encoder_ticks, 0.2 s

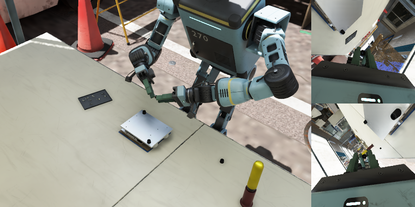R joints 37 16 -21 120 -125 57 88, 491 -30 164, 49 82 -29, -50 -1 -87, 29. L joints 119 41 -127 120 -42 -26 61, 492 25 164, 50 -82 -29, 50 0 86, 16. Torso joints 417. Base. Camera 1340 746 1136, -56 -49 -67, -66 75 0
2468,2228,1809,3418,621,2694,3045,29,3406,2509,607,3416,1569,1750,2746,16,417,0,0,2048

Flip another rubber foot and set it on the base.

2472,2217,1801,3415,607,2695,3050,29,3406,2509,607,3417,1570,1749,2746,10,417,0,0,2048
